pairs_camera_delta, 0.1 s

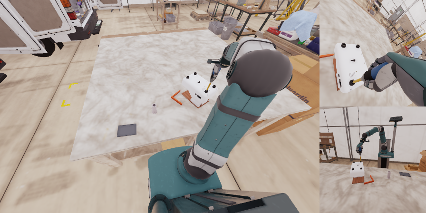R 368 -204 723, 2 65 76, 35 -72 60, 28, tips 15 25 124, 25 68 125, 6 67 125. Base. Camera 800, 0 -59 -80

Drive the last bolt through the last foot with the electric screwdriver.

position x=+0 y=+1 z=+1 rotation rx=+0.0 ry=-0.2 rz=+0.0 grip=-15 thumb thumb_x=+3 thumb_y=+30 thumb_z=-10 index index_x=-2 index_y=-15 index_z=-5 middle middle_x=-1 middle_y=-13 middle_z=-4 | base forward=+0 left=+0 turn_left=+0.0
